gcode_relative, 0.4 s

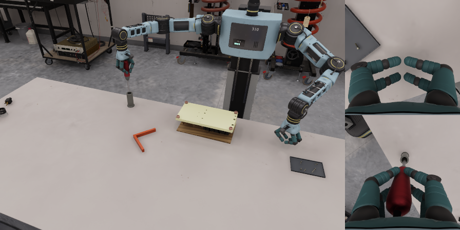R 393 -639 248, -4 5 -100, 91 -42 -6, 6, tips 19 -12 129, 19 10 128, -19 10 128, -19 -11 129. L 478 299 44, 2 -1 -100, -52 -85 0, 4, tips 19 10 109, 19 -10 109, -19 -10 109, -19 10 109. Base. Camera 1594 101 929, -76 -28 -59, -35 94 0

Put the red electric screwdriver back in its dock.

T1 G91 G1 X2.3 Y3.6 Z-44.1 A-0.2 B0.6 C0.4 S0.0
T2 G91 G1 X0.0 Y0.0 Z0.0 A0.0 B0.0 C0.0 S3.8
